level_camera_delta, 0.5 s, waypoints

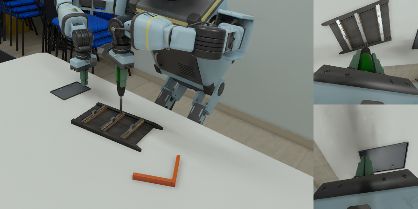R -271 666 1307, 0 100 0, -61 0 -80, 2. L -91 540 1087, 1 100 0, -52 1 85, 31. Base. Camera 1461, 4 50 87, 100 -8 0

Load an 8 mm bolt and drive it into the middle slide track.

R500500500500500500498 L500505500500500501469 B500500500
